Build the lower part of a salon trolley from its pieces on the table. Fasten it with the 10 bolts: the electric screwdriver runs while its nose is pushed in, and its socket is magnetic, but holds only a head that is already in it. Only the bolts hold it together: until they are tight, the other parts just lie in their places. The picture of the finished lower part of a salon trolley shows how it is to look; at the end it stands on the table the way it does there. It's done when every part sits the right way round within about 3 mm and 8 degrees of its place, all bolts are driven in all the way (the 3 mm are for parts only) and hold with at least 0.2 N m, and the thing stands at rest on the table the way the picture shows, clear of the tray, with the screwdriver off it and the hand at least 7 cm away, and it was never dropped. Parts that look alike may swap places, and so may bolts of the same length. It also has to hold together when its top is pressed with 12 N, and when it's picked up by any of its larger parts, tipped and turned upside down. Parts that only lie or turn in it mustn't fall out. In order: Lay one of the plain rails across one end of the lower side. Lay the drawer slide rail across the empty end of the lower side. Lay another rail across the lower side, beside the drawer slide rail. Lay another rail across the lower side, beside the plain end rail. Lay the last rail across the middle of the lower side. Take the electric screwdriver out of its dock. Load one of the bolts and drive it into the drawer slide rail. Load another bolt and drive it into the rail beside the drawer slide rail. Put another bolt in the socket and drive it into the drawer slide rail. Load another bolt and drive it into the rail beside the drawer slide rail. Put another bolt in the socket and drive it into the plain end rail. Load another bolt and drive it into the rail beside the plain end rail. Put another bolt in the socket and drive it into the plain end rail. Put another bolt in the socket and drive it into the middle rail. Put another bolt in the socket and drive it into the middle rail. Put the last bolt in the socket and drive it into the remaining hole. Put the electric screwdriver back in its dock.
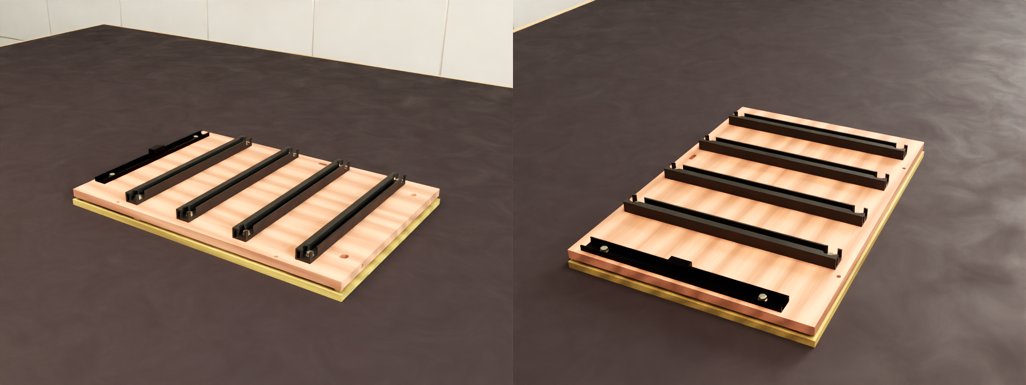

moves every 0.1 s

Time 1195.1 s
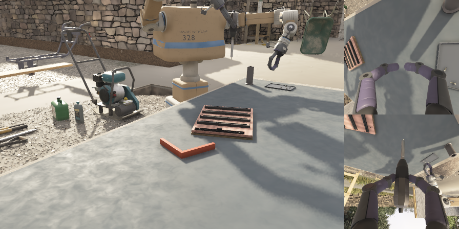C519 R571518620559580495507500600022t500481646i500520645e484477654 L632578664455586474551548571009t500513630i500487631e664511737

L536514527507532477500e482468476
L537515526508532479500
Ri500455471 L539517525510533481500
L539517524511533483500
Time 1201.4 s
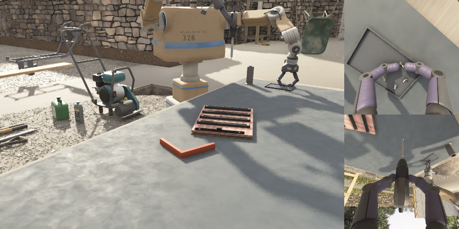C519 R571518620559580495507500600022t500481646i500520645e485477654 L664608685499598521600500504009t500513630i500487631e651512717

hold
L499499501
L499500502
hold
L498500502i500499500
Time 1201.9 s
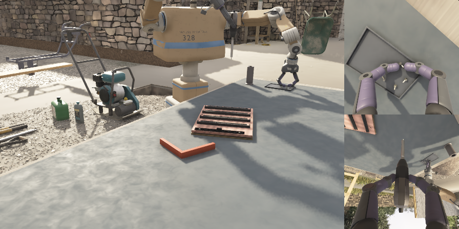C519 R571518620559580495507500600022t500481646i500520645e485477654 L664608686499598521600500504009t500513629i500488630e651512717

hold
L499500501500499500500t500501501i500499501
hold
hold
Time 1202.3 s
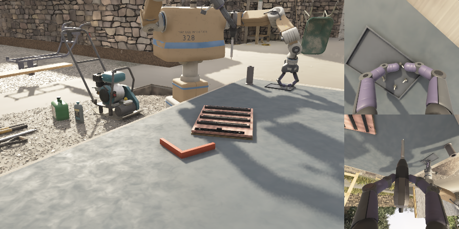C519 R571518620559580495507500600022t500481646i500520645e485477654 L664608686499598521600500505009t500513629i500488630e651513717

Lt500497501i500503501
L499499501t500496501i500504501
Li500504501
Lt500497501i500504501
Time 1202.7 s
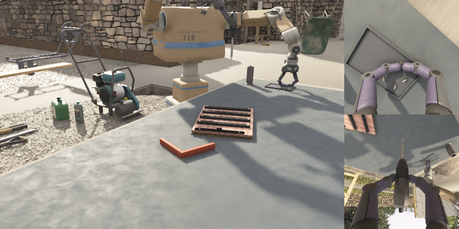C519 R571518620559580495507500600022t500481646i500520645e485477654 L664608685499598521600500505001t500509629i500491630e651513717

L498499502t500497501i500505501
Lt500501500i500501500
Lt500499499i500503498
L499500502t500497498i500505497e500514499
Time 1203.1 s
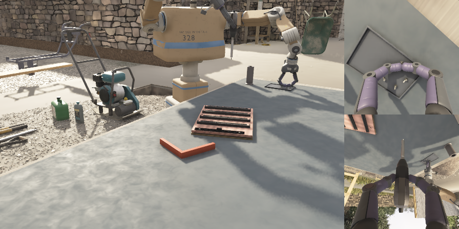C519 R571518620559580495507500600022t500481646i500520645e485477654 L664608685499598521600500505000t500508629i500494630e651512717

Lt500497499
Li500505497
R498498502 Lt500497498i500506497
hold
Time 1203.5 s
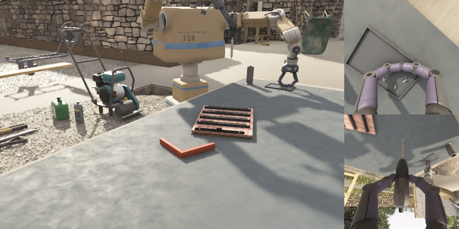C519 R571518620559580495507500600022t500481646i500520645e485478654 L664608685499598521600500505000t500508629i500494630e652515718

hold
hold
hold
hold
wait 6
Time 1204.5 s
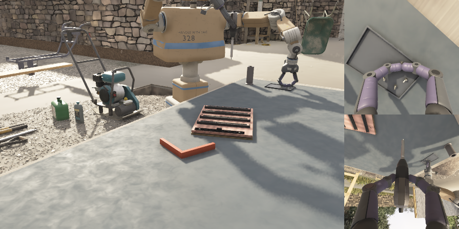C519 R571518620559580495507500600022t500481646i500520645e485478654 L664608685499598521600500505000t500508629i500494630e652515718

hold
L499498502
L499496502
L499491502
L498484502
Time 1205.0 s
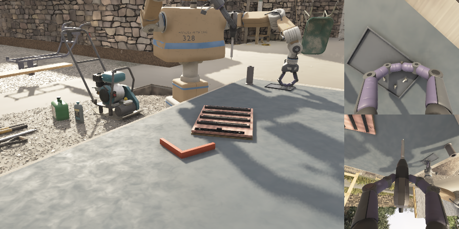C519 R571518620559580495507500600022t500481646i500520645e485478654 L664607686499598521600500505000t500508629i500494630e652514718

L495475501e498483500
Re502499499 L490468501
L483461501e495469502
L477457502e493464503
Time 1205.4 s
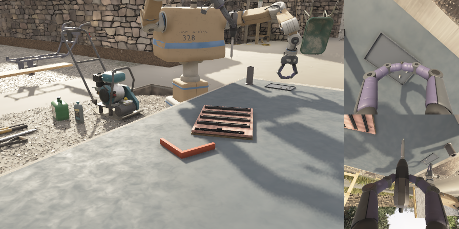C519 R571518620560580495507501600022t500481646i500520645e484477654 L661594685499598520600500505000t500508629i500494630e652503720

L472461504e491467503
L469462502
L471468501e488476500
L477473501e486477499
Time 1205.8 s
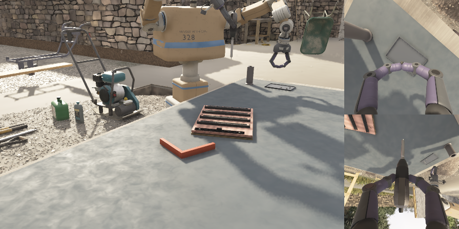C519 R571518620559580495507500600022t500481646i500520645e484477653 L649579686499598520600500505000t500508629i500494630e649491723

L484480501
L489487501
L494494502
hold
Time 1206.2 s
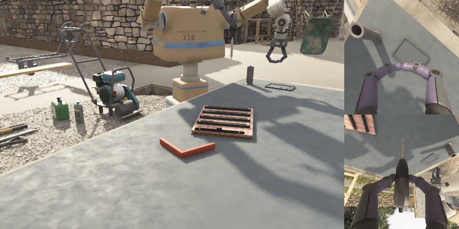C519 R571518620559580495507500600022t500481646i500520645e484477654 L645574686499598521600500505000t500508629i500494630e647486723

L499498501
hold
hold
hold
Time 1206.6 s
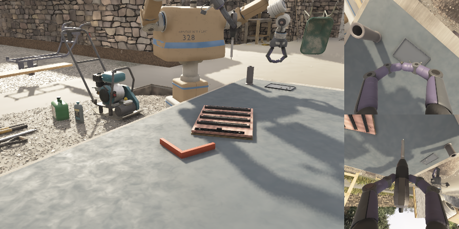C519 R571518620559580495507500600022t500481646i500520645e484477654 L645574686499598521600500505000t500508629i500494630e646486723

hold
hold
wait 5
B500500501
B501497509
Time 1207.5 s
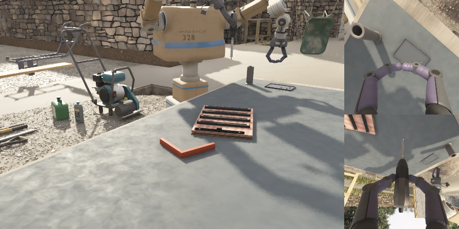C519 R571518620559580495507500600022t500481646i500520645e484477654 L645574686499598521600500505000t500508629i500494630e647486723

B504493522
B507488537
B509484549
B511480561
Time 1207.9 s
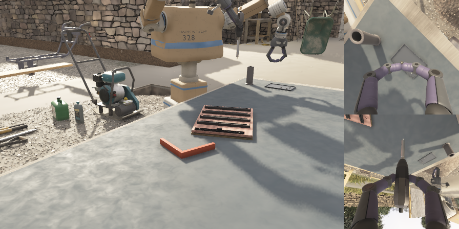C519 R578518620560580500500500600022t500481646i500520645e491477645 L647574692497598521599500513000t500508629i500494630e645486730

B513478569
B514476575
B514476576
B513477573
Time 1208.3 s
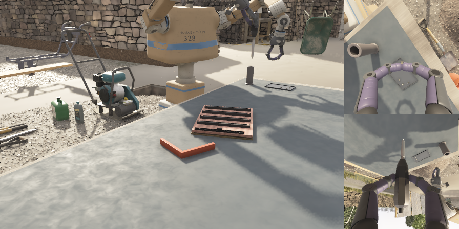C519 R599518624558580514477500597022t500481646i500520645e506477630 L649574710492598519594500535000t500508629i500494630e639486746

B512478568
B511480561
B509484550
B507488537
